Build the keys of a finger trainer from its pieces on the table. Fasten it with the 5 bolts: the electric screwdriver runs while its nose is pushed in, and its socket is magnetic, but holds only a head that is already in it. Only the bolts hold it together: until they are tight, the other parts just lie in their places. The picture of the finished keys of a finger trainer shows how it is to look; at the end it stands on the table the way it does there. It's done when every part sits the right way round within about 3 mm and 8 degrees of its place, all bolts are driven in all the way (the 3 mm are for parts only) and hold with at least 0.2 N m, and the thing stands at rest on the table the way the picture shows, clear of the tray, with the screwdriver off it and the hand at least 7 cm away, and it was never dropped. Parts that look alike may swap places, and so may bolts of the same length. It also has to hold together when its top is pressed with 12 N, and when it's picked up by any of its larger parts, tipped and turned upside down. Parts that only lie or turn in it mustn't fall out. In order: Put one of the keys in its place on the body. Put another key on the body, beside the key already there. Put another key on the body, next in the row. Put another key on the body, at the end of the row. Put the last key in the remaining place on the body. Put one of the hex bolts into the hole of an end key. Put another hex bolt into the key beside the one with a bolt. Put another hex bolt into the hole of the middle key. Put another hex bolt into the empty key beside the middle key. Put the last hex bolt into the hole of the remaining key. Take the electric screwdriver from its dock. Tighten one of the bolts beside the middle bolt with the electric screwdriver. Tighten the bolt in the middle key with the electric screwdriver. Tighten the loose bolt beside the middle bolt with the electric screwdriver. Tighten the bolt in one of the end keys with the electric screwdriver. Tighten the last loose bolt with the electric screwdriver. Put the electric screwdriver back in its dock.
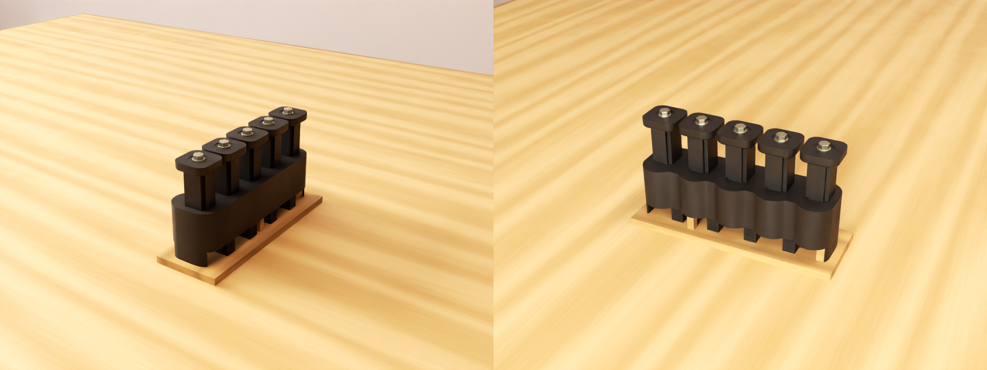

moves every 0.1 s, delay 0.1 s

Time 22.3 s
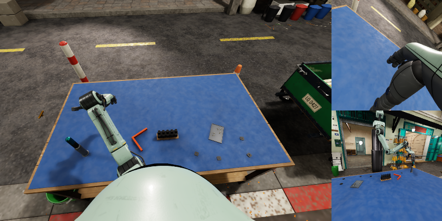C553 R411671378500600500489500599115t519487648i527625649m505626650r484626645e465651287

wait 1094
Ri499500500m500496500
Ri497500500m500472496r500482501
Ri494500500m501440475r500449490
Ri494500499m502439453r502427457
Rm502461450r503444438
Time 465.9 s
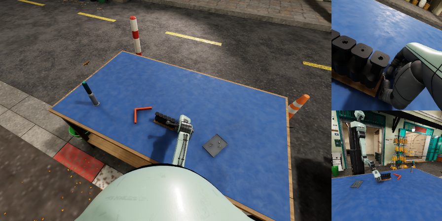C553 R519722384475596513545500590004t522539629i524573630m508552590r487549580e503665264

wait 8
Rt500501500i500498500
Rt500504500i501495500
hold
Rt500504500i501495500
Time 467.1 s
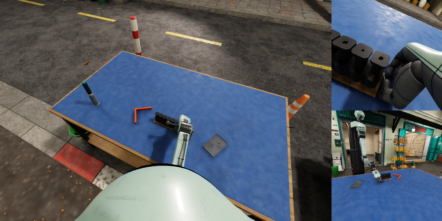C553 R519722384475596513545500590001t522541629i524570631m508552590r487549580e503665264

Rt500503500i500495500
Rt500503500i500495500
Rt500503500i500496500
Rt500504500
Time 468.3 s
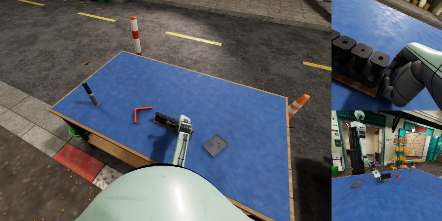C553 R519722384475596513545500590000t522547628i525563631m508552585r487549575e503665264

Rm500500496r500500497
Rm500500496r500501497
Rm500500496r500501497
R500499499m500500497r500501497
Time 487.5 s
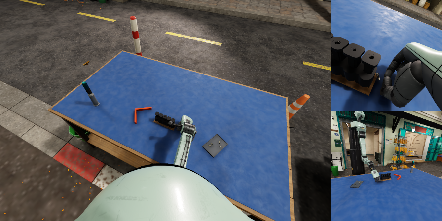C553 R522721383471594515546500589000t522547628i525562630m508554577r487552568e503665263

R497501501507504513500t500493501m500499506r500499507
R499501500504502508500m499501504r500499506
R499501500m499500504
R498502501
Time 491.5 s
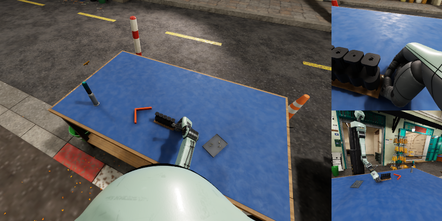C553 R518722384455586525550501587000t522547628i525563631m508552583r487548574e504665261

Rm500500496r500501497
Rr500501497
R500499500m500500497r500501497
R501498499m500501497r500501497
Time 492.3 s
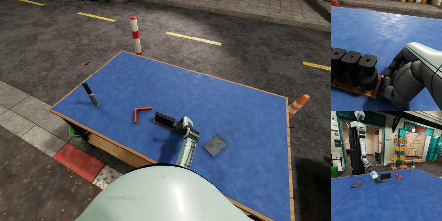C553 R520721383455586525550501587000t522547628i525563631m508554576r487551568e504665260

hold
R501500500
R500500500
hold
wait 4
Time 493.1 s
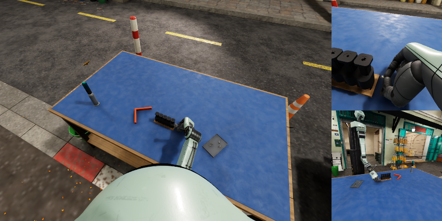C553 R521721382455586525550501587000t522547628i525563631m508554576r487552567e504665260

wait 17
Ri501494496
Rt500505498
hold
hold
Rt501505498
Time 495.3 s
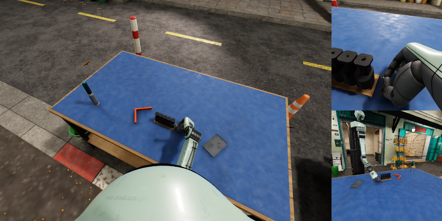C553 R521721382455586525550501587000t522547628i525563631m508554576r487552567e504665260

hold
hold
hold
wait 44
R500496500
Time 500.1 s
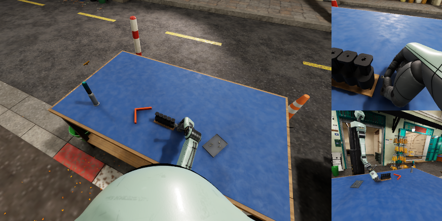C553 R521721382455586525550501587000t522547628i525563631m508554576r487552567e504665260

R501488500501499499500
R502483499501496498500
R504484498500491497500
R506487497501487496500
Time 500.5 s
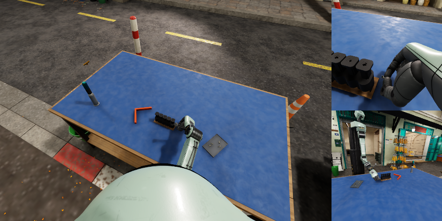C553 R522715382456586524546499589000t522547628i525563631m508554576r487552567e504666260

R507490497501484496500
R507493497500483496500
R507495496500484495500
R507496495501484495500
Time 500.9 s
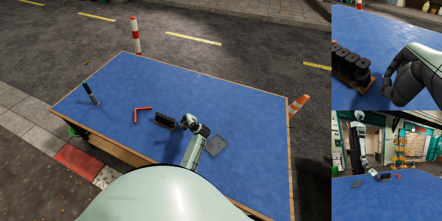C553 R525712380457589514523495597000t522547628i525563631m508554576r487552567e507664264

R507495496501483495500
R508497496500483495500
R508498496500484495500
R507499496501484496500
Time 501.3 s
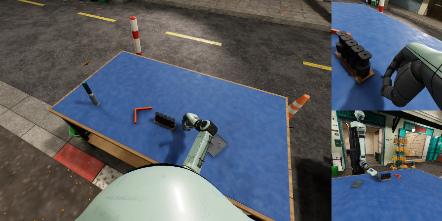C553 R528710378463593506497493600000t522547628i525563631m508554576r487552567e512663269

R507499496501484495500
R506500495500484495500
R506501495500484495500
R506501495501483495500
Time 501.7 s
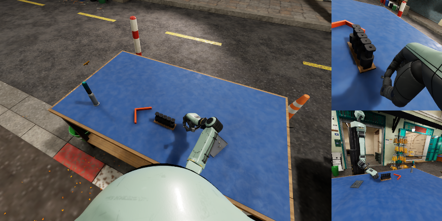C553 R531710375469595498472493596000t522547628i525563631m508554576r487552567e516660274

R506502495501483495500
R506503495500484495500
R506504495500484495500
R506505495500484495500
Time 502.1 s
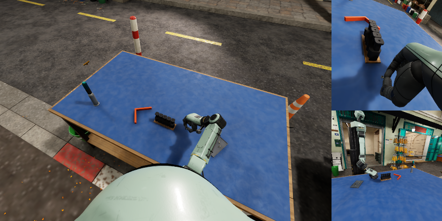C553 R534712373478597493448495585000t522547628i525563631m508554576r487552567e520657280

R506508495500484495500
R506509496501485495500
R505510497501488496500
R503511497500491497500
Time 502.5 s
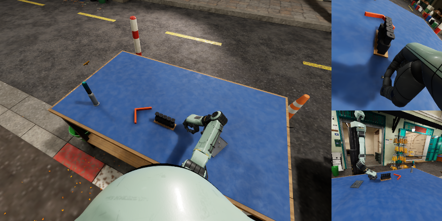C553 R537715371488599491429498571000t522547628i525563631m508554576r487552567e524654285

R502511498500494498500
R501510499
R501508499
R500506500500500500500
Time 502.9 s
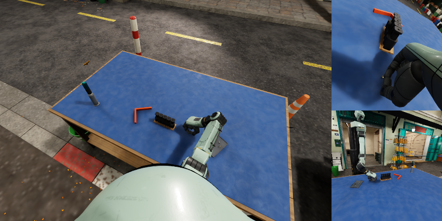C553 R538720370490599490424500565000t522547628i525563631m508554576r487552567e525653287

R500504500
R499503500
R500502500
R500501500
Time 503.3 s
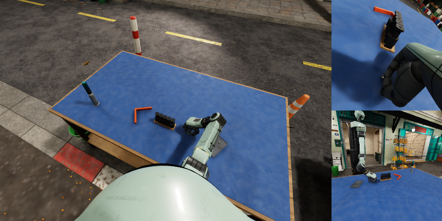C553 R538722370490599490424500565000t522547628i525563631m508554576r487552567e525652288

hold
hold
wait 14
Rt500504499
hold
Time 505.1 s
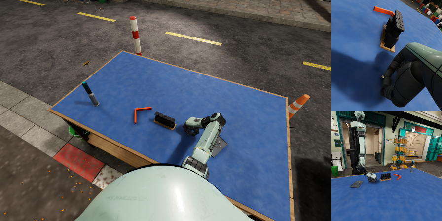C553 R538722370490599490424500565000t522547628i525563631m508554576r487552567e525652288

hold
Rt500503499
Rt500502499i501496497m500500502r500500502
Rm500500503r500499503
Rm500499504r500499503
Rr500499503
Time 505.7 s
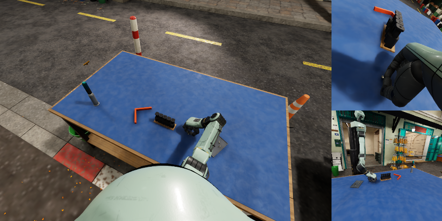C553 R538722370491599490424500565000t522547628i525563631m508554577r487551569e525652288

Rm500500502
hold
Rm500500501
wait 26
Rt500501500i500497498
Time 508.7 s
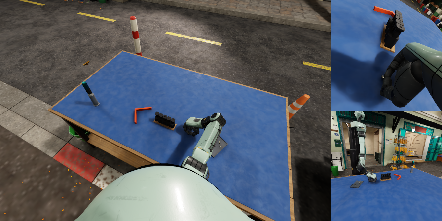C553 R538722370490599490424500565000t522547628i525563631m508553581r487550572e525652288

Rt500501500i500499500
Rt500499500i500501500
hold
Rt500498500i500501500
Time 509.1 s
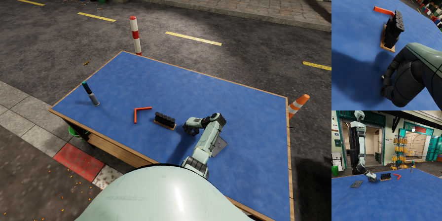C553 R538722370491599490424500565000t522546629i525564631m508553581r487550572e525652288

Rt500498500i500502500
Rt500495500i499507500m500499504r500499504
Rt500493500i499509500m500498505r500499506
Rt500495500m500498505r500499506
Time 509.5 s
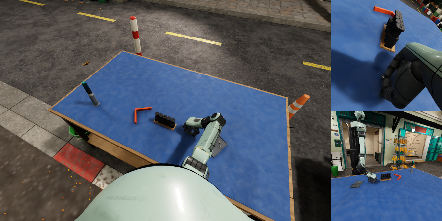C553 R538722370491599490424500565000t522543629i525568631m508552583r487550574e525652288

Rt500498500m500500503r500499504
Rm500501502
Rm500501502
Rm500501502r500500501
Rm500501502
hold
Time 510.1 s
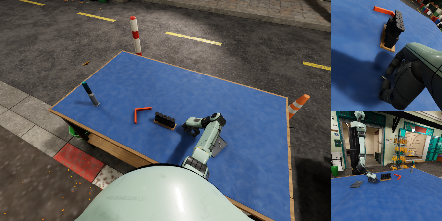C553 R538722370490599490424500565004t522539628i524574631m508552589r487548580e525652288

R500498500
R500494501499501500500t501502500i500498500
R499488501495504500500t501502499i500497499r500500499
R498486501491507500500t501505498i501494497m500500497r500500497
R499487502487511499500t501508497i502492496m500500496r500500496
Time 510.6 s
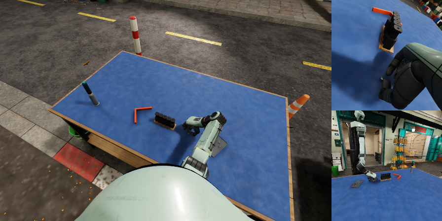C553 R538719370490599487426502567002t522541628i524572631m508552589r487548580e525652288

R499489502483515499500t501508497i502493497r500500496
R499491502481518498500t499497502i499504502m500500503r500500503
R499494502481519497500
R500495502482520496500
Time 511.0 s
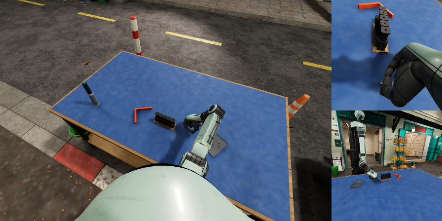C553 R537714370487593466443521579000t523547626i526566628m508552586r487548576e525650293

R500496501483521495500
R500496501484521494500
R499497501485522493500
R499498501487522492500
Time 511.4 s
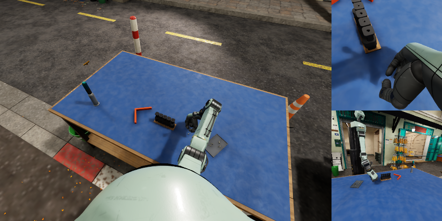C553 R537712370479582447472546584001t522542629i524571630m508552590r487548580e525647298

R500498500488522491500
R500498499488523490500
R499498499489523490500
R499499499491523489500
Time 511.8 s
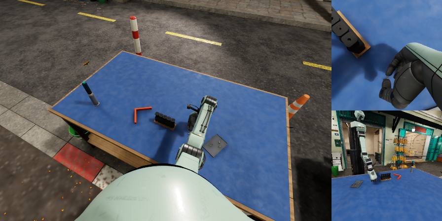C553 R537711369469575441508564576001t522542629i524571630m508552590r487548580e522646300

R499499498493523488500
R499499498494524488500
R499499498494524488500
R499499498496523487500
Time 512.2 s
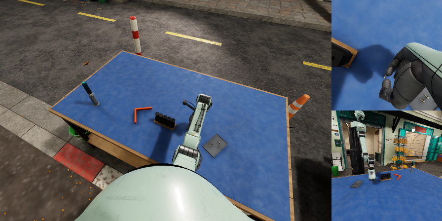C553 R536710369460574446545567559001t522542629i524571630m508552590r487548580e518648299

R499499498497523486500
R498500498498523486500
R498500497500523486500
R497499497502523486500
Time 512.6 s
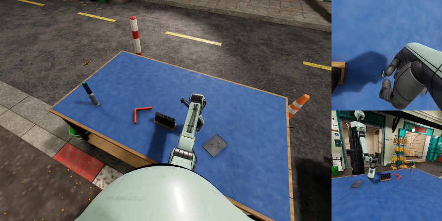C553 R536710368458580457575557533001t522542629i524571630m508552590r487548580e514650297

R497500497503523486500
R497500497503523485500
R496500497504522485500
R496501497506521485500
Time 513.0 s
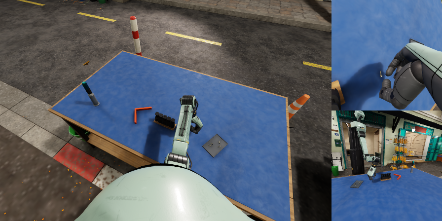C553 R535710368465590476593537504001t522542629i524571630m508552590r487548580e508654293

R497502496508521485500
R496503496509521485500
R496503497510521485500
R496504497511520485500
